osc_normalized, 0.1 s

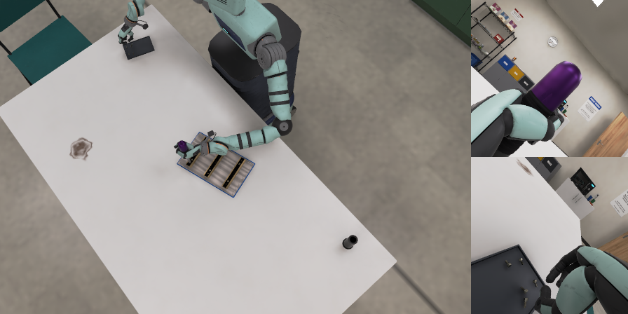R 466 -449 34, 6 -1 -100, 99 -11 6, 1, tips 15 29 90, 15 49 92, 6 37 62. L 648 237 190, 41 -90 14, -90 -43 -12, 0, tips 31 -52 87, 16 -29 66, 5 -26 63. Base. Camera 832 984 1909, -19 -29 -94, -76 64 -5

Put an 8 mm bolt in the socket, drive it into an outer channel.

[0.000, 0.000, 0.000, 0.000, 0.000, 0.000, 0.97, 0.000, 0.000, 0.000, 0.000, 0.000, 0.000, 0.000, 0.000, 0.000, 0.000, 0.000, 0.000, 0.000, 0.000, 0.000, 1.00, 0.000, 0.000, 0.000, 0.000, 0.000, 0.000, 0.000, 0.000, 0.000, 0.000, 0.000, 0.000]
